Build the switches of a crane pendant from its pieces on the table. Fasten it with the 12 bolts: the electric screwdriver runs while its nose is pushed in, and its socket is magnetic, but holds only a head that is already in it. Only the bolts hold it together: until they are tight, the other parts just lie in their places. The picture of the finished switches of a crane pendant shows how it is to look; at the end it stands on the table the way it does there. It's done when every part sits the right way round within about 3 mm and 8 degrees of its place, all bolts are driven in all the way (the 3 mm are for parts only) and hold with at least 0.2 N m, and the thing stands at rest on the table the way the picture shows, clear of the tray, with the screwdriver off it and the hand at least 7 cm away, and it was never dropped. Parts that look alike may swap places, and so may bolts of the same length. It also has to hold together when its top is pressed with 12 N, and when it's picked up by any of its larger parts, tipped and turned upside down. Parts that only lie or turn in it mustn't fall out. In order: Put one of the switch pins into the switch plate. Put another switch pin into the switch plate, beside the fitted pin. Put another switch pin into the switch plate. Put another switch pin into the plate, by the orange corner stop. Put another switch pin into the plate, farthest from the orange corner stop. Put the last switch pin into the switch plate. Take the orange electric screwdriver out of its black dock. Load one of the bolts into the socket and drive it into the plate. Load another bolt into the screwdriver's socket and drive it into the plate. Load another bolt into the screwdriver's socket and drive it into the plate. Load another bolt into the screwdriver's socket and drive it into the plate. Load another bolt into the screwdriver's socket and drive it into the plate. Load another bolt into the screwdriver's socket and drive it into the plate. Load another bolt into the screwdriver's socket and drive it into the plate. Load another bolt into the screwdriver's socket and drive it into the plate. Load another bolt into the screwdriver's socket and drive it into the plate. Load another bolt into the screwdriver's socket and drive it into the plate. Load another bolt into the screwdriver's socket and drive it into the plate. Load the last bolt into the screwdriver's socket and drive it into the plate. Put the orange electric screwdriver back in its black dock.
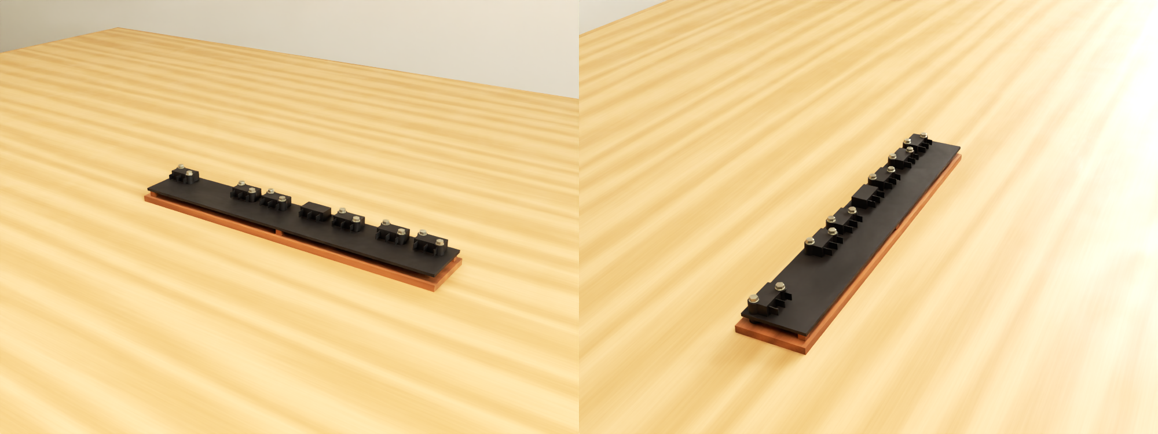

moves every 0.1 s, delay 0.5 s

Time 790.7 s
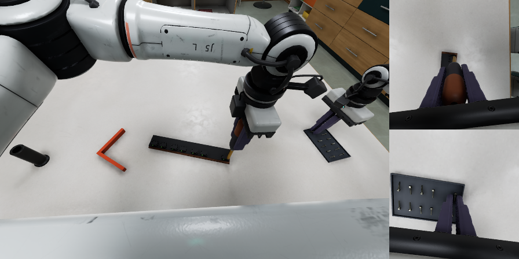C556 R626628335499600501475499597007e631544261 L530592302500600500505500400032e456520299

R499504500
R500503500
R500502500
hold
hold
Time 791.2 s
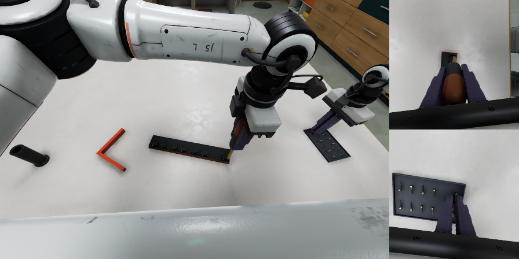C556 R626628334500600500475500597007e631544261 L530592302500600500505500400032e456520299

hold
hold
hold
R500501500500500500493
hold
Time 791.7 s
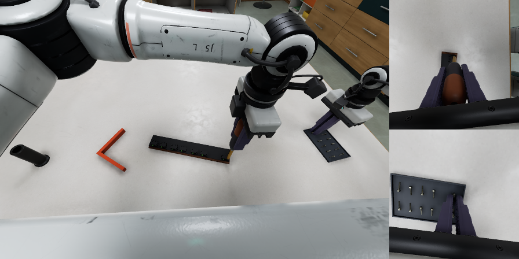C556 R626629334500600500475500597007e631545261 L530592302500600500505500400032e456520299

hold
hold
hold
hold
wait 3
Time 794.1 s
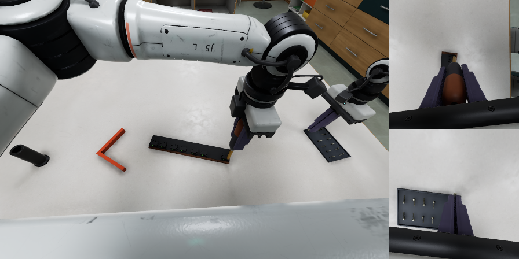C556 R615622332491600501478497598002e633543258 L530592302500600500505500400032e456520299

R447495486498504514500
R447495486498504514500e500500500
R446496486498504514500
R446495486498505514500
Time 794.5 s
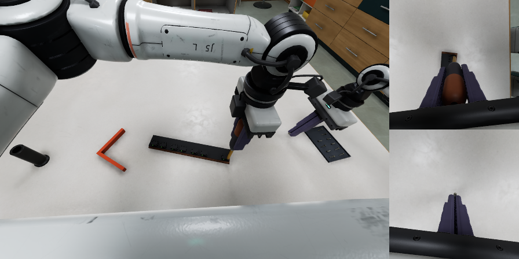C556 R595621327475597501485495599002e634542255 L530592302500600500505500400032e456520299

R445495485498504514500
R448494486498503514500
R451495488498503513500
R461502492498503509500
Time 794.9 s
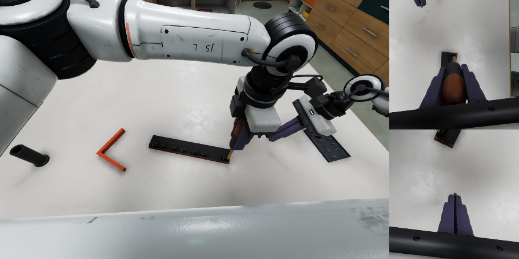C556 R571618320456590501493495600002e634543253 L530592302500600500505500400032e456520299

R473509495499502505500
R482514498
R487516500500500501500e494508510
R492515501 Le501498499
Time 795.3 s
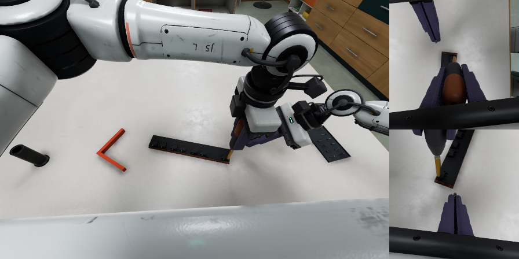C556 R547616313439579502500497600002e634546255 L530592302500600500505500400032e456520299

R495511501
R497509500
R498507501
R500507500
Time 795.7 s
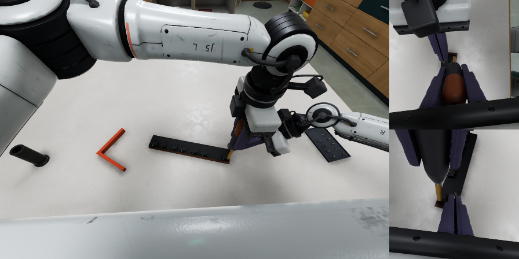C556 R531619310430571503504500600002e631551258 L530592302500600500505500400032e456520299

R500507500
hold
hold
hold
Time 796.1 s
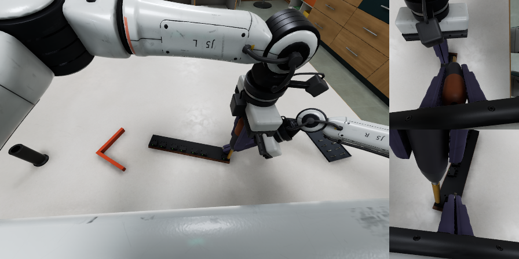C556 R528623310429570503504500600002e629553261 L530591302500600500505500400032e456518299

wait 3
L500503500
L500504500
hold
L500503500
hold
hold
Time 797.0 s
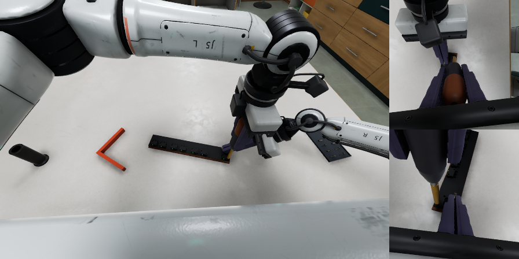C556 R528623311429570503504500600002e629553261 L530591302500600501505501400032e456518299

hold
hold
L500503501
L500504501
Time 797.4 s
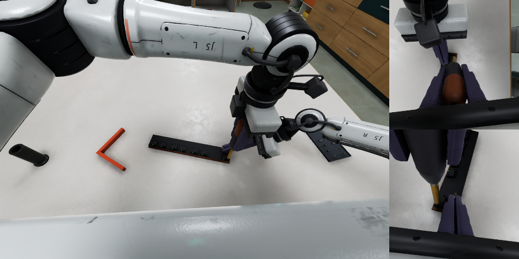C556 R528623311429570503504500600002e629553261 L530592302500600501505501400032e456519299

hold
L500504500
hold
L500504500
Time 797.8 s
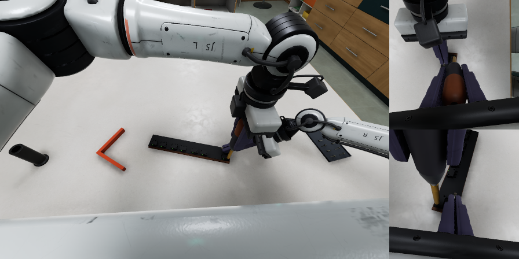C556 R528623311429570503504500600002e629553261 L530592302500600501505501400032e456519299

hold
L500504500
hold
L500504500
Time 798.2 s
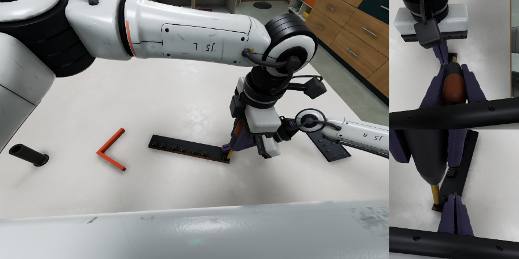C556 R528623311429570503504500600002e629553261 L530592302500600501505501400032e456519299

hold
L500505501
hold
L500504500
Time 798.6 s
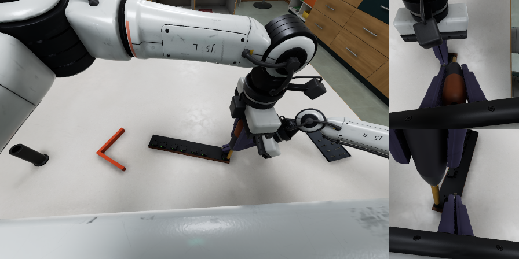C556 R528623311429570503504500600002e629553261 L530593302500600501505501400032e456519299

L500504500
hold
hold
L500505500
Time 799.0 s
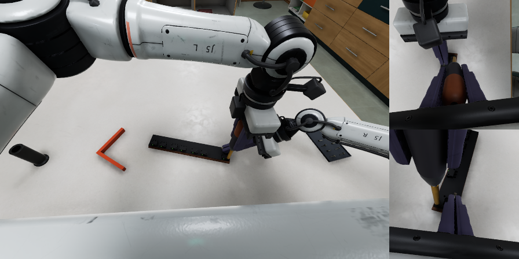C556 R528623311429570503504500600002e629553261 L530593302500600500505500400032e456519299

hold
hold
hold
hold
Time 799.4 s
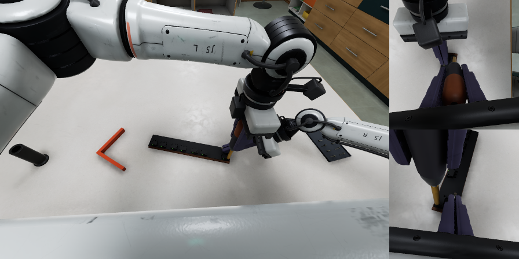C556 R528623311429570503504500600002e629553261 L530593302500600501505501400032e456519299

hold
hold
hold
hold
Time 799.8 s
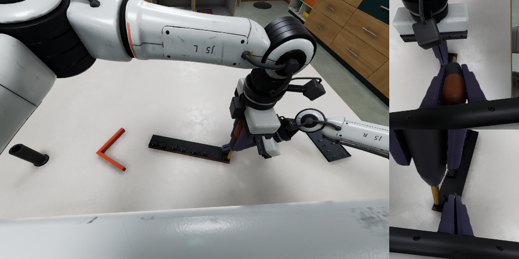C556 R528623311429570503504500600002e629553261 L530593302500600501505501400032e456519299

hold
L500505500
hold
hold
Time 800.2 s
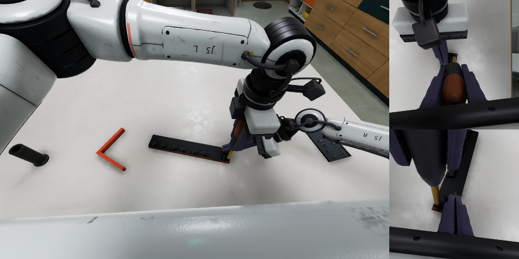C556 R528623311429570503504500600002e629553261 L530593302500600501505501400032e456519299

hold
hold
hold
hold
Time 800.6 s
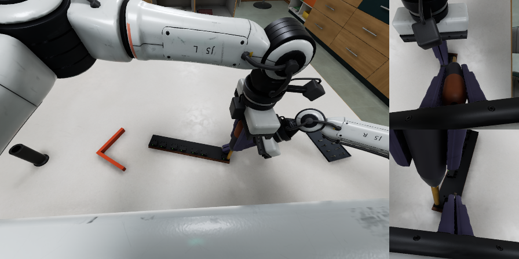C556 R528623311429570503504500600002e629553261 L530593302500600501505501400032e456519299

hold
hold
L500505501
hold
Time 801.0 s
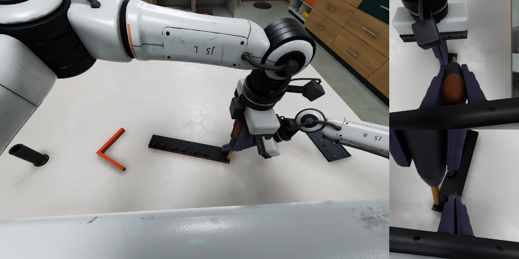C556 R528623311429570503504500600002e629553261 L530594302500600501505501400032e456519299

hold
hold
hold
L500505500
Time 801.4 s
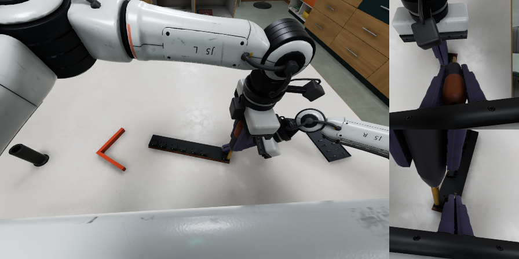C556 R528623311429570503504500600002e629553261 L530594302500600501505501400032e456519299

hold
hold
hold
hold
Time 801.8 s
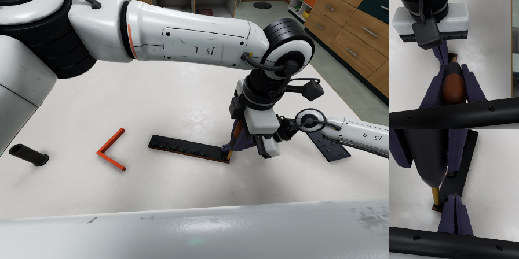C556 R528623311429570503504500600002e629553261 L530594302500600500505500400032e456520299

hold
hold
L500505500
hold
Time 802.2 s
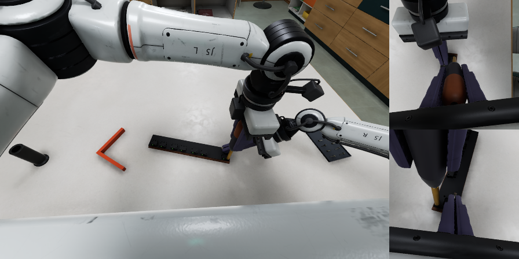C556 R528623311429570503504500600002e629553261 L530594302500600501505501400032e456520299

hold
hold
hold
hold
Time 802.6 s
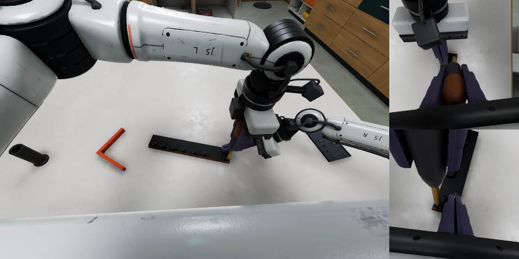C556 R528623311429570503504500600002e629553261 L530594302500600501505501400032e456520299

hold
hold
hold
hold
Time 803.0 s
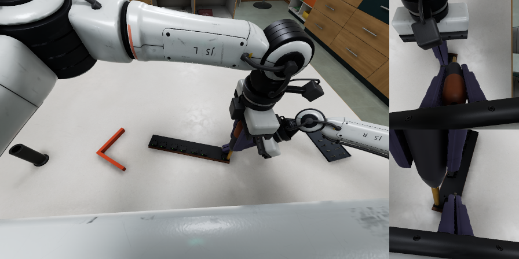C556 R528623311429570503504500600002e629553261 L530594302500600501505501400032e456520299

hold
hold
hold
hold
